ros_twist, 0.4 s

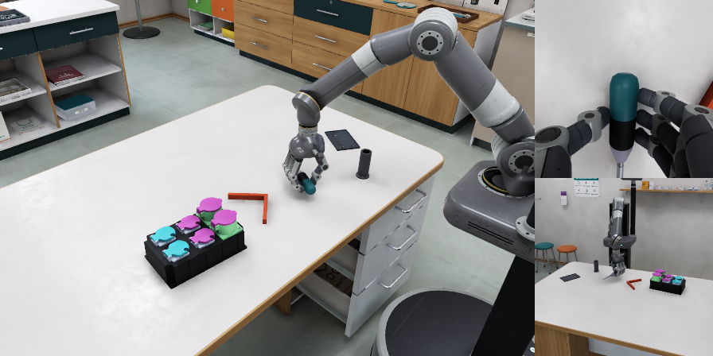R 593 202 57, -4 3 -100, 51 86 0, 30, tips 0 -28 176, 30 24 178, 0 25 177, -30 25 178. Base. Camera -129 1197 915, 55 -61 -57, -74 -67 1

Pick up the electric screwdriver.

twist: {linear: {x: 0.016, y: 0.149, z: 0.140}, angular: {x: 0.31, y: 0.41, z: -0.44}}
gripper: {position: 0.015}
thumb: {thumb_x: 0.000, thumb_y: 0.000, thumb_z: 0.000}
index: {index_x: 0.000, index_y: 0.000, index_z: 0.000}
middle: {middle_x: 0.000, middle_y: 0.000, middle_z: 0.000}
ring: {ring_x: 0.000, ring_y: 0.000, ring_z: 0.000}
cmd_vel: {linear: {x: 0.000, y: 0.000}, angular: {z: 0.000}}
